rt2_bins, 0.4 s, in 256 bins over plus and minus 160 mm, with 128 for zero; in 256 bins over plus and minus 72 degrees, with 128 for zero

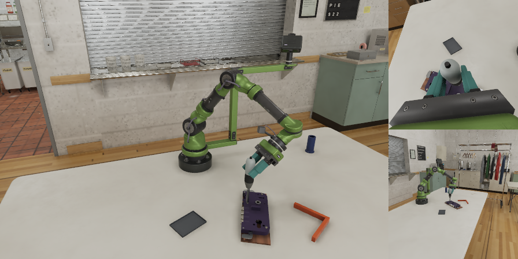R 394 90 178, 0 -76 -65, -100 0 0, 38. Camera 1160 -344 725, -88 26 -40, 29 96 -2

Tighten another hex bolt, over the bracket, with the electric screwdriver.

0 128 128 133 128 128 128 181
